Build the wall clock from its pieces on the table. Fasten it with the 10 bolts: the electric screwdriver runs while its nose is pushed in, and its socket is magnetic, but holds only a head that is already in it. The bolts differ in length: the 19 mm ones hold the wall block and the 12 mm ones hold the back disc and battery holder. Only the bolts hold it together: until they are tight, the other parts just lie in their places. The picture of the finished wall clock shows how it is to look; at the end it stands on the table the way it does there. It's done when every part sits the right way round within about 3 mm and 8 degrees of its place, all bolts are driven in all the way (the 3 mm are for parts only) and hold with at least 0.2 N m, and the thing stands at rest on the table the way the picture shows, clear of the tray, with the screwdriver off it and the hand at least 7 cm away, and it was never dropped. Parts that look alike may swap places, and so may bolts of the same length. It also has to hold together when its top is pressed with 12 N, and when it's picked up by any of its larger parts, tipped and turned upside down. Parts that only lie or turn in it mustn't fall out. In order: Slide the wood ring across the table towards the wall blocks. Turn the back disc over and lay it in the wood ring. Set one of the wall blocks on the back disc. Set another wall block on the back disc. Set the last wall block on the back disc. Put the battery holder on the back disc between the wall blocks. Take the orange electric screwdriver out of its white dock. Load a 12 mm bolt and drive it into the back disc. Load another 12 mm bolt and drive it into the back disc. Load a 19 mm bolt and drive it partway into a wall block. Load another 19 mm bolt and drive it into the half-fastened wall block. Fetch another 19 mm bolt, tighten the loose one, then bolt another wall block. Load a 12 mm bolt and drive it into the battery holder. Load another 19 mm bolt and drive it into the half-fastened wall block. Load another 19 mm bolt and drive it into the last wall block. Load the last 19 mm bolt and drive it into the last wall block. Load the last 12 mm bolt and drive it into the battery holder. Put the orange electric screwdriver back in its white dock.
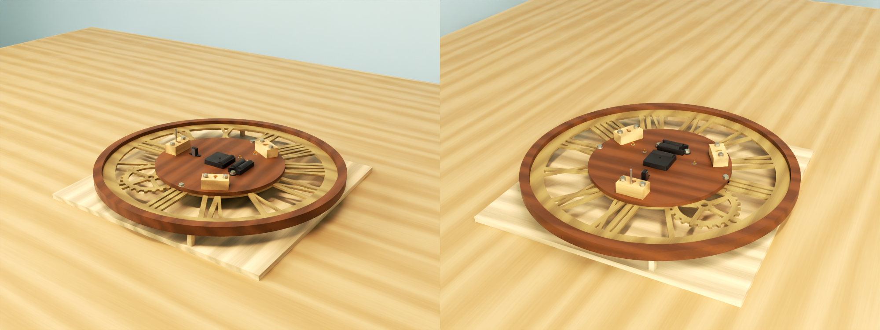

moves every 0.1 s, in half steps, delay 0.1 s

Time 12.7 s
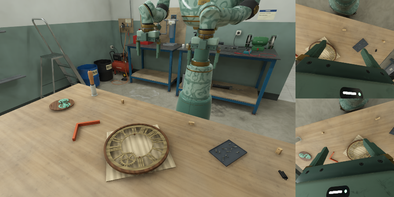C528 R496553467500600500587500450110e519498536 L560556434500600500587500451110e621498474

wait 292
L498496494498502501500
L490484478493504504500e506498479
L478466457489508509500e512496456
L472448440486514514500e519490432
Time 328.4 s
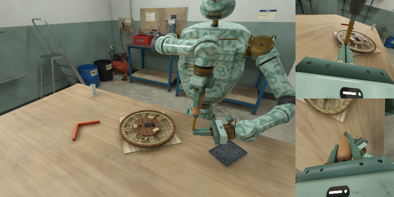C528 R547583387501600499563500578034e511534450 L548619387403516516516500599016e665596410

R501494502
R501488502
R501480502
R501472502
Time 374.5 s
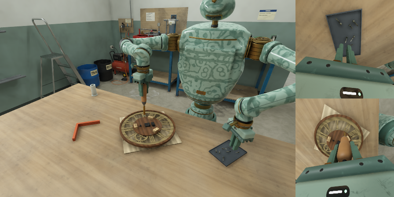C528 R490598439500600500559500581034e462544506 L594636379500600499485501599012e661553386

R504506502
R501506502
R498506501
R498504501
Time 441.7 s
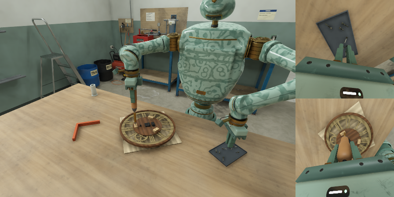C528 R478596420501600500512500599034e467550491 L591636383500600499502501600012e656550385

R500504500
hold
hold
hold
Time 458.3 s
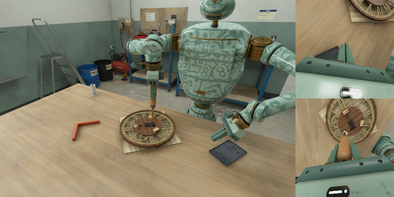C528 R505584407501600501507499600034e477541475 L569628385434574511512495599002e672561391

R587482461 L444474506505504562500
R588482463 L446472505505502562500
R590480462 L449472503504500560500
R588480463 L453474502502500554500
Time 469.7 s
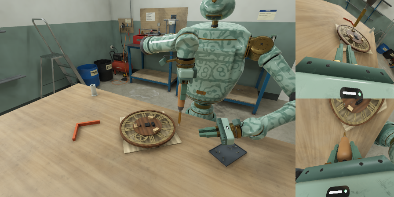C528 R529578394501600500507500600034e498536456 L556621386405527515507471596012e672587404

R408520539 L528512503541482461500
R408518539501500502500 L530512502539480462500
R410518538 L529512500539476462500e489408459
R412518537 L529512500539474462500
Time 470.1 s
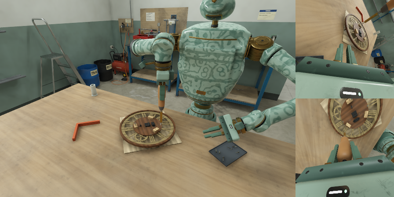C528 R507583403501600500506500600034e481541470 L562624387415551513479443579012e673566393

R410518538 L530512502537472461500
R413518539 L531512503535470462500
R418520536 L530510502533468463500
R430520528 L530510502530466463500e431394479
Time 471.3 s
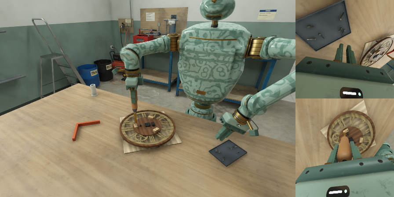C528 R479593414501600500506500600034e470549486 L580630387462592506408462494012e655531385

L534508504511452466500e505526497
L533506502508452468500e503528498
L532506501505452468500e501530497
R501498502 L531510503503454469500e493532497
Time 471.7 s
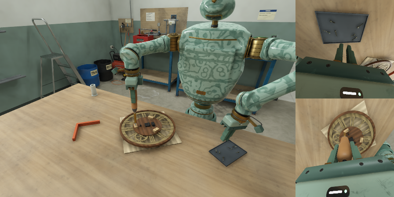C528 R479593414501600500506500600034e470549485 L588631387483599502410486458012e656537385

L526512502501458473500e488526496
L517512501499468481500
L511514502498478487500
L506512501497488492500
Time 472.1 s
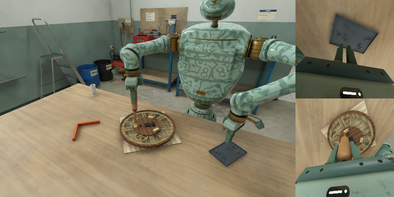C528 R479593414501600500506500600034e470549485 L591634388498600500423499436012e653541384

L503510501
hold
L501500502
hold
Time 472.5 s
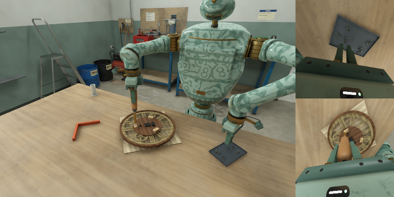C528 R479593414501600500506500600034e470549485 L592636388500600500424500435012e652541384

hold
hold
hold
hold
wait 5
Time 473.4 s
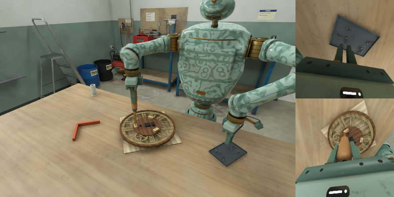C528 R479593414501600500506500600034e470549485 L592636388500600500424500435012e652541384

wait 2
R501498502
R501502502
R501504502
R501506502
R503506501
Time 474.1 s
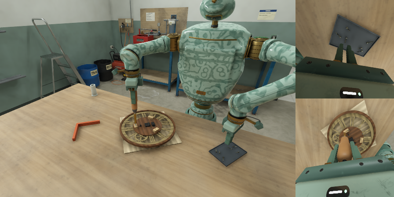C528 R479595414501600500506500600034e470550485 L592636388500600500424500435012e652541384

R501504502
R501502502
R500502500
R500502500
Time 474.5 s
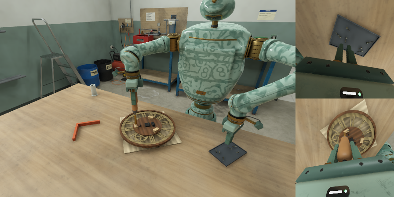C528 R479596414501600500507500600034e470551486 L592636388500600500424500435012e652541384

hold
hold
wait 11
R501504502
R501510502
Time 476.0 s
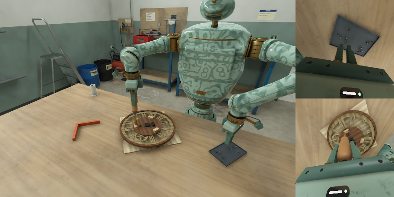C528 R479597414501600500506500600034e470552486 L592636388500600500424500435012e652541384

R501510502
R500504500
R501502502
hold
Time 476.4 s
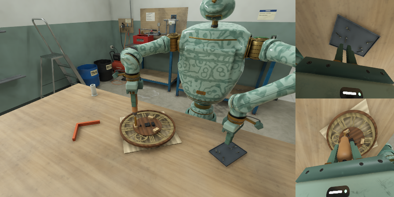C528 R479598414501600500506500600034e470553486 L592636388500600500424500435012e652541384

hold
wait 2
R500506500
hold
R501506502
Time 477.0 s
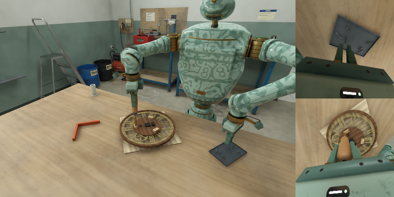C528 R479599414501600500506500600034e470553486 L592636388500600500424500435012e652541384

hold
R501506502
hold
R500508500
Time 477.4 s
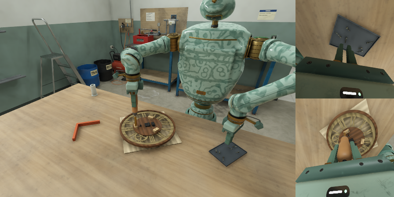C528 R480599414500600500506500600034e470553486 L592636388500600500424500435012e652541384

hold
hold
hold
R501506502
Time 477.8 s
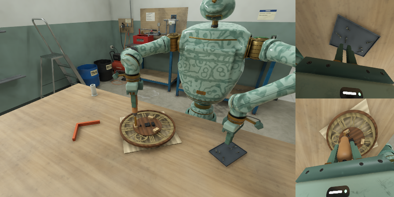C528 R479599414500600500506500600034e470553486 L592636388500600500424500435012e652541384

R501508502
hold
hold
hold
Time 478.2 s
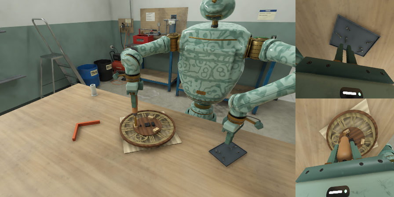C528 R480600414500600500506500600034e470553486 L592636388500600500424500435012e652541384

hold
R501508502
hold
hold
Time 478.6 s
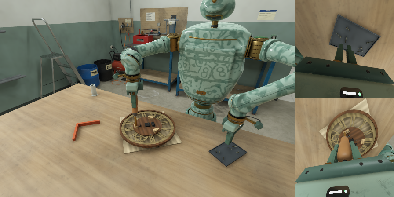C528 R480600414500600500506500600034e470553486 L592636388500600500424500435012e652541384

hold
hold
R498508501
hold
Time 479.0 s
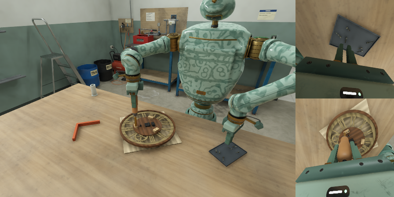C528 R480600414500600500506500600034e470553486 L592636388500600500424500435012e652541384

hold
hold
R501508502
hold
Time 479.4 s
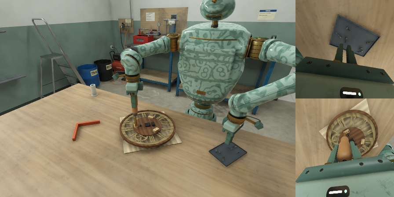C528 R479600414501600500506500600034e470554486 L592636388500600500424500435012e652541384

hold
hold
hold
hold
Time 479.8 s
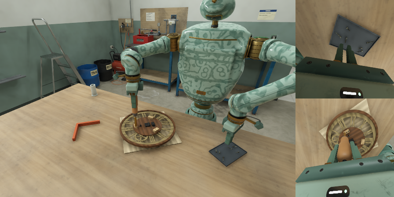C528 R480600414500600500506500600034e470554486 L592636388500600500424500435012e652541384

R501508502
hold
hold
R498508501
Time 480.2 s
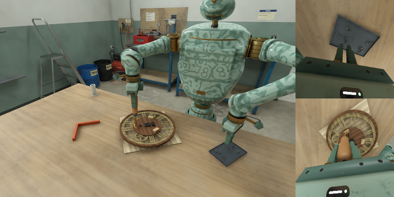C528 R480600414500600500506500600034e470554486 L592636388500600500424500435012e652541384

hold
hold
L502504499500496500500
R501508502 L503510498500492500500
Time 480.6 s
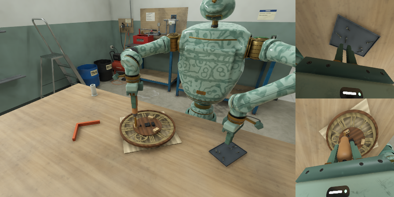C528 R479600414501600500506500600034e470554486 L592636388500600500424500435012e652542384

L504518495500486500500
L504522492500480500500
L503520493500482500500
L502516499500488500500
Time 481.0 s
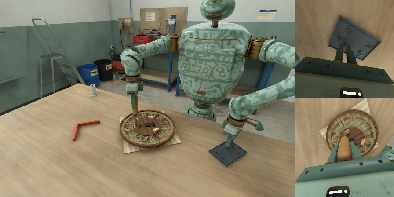C528 R480601414500600500506500600034e470554486 L593639387500600500431500428012e653544384

L500512500
R500508500 L500510500
hold
hold
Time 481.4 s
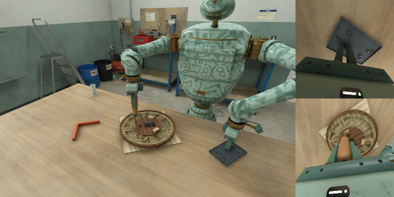C528 R479601414500600500506500600034e471554486 L593642386500600500435500424012e652547384

R501508502 L500500500500500500488
hold
hold
hold
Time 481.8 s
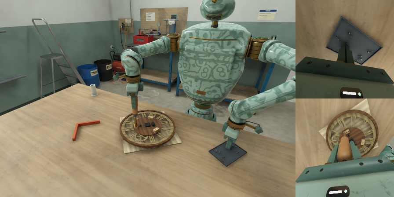C528 R480601414500600500505500600034e471554486 L593642386500600500435500424002e652547384

hold
hold
hold
hold
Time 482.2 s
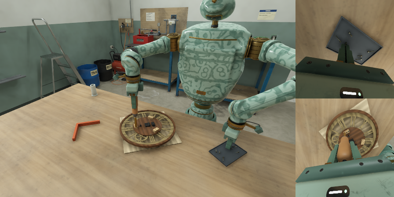C528 R480601414500600500506500600034e470554486 L593642386500600500435500424002e652547384

hold
hold
hold
hold
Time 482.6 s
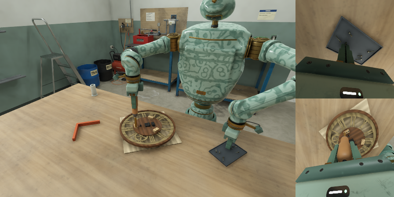C528 R480601414500600500506500600034e470554486 L593642386500600500435500424002e652547384

hold
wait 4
R501506502500496500500 L500496500
R500502500500490500500 L500490500
R500484500500490500500 L498484501
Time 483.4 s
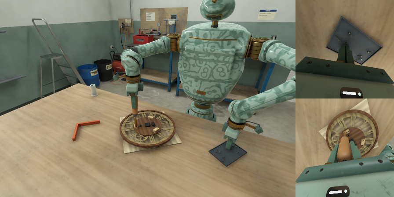C528 R480601414500600500505500600034e470554486 L593642386500600500435500424002e652546384

R501460502 L498480501
R501458502 L500484500
hold
hold
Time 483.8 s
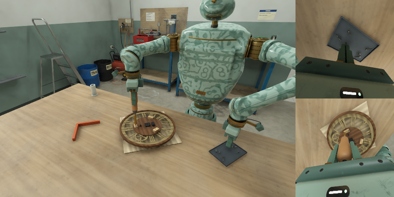C528 R480595414500600500501500600034e470551486 L593639386500600500435500424002e653544384

hold
hold
L501498502
hold
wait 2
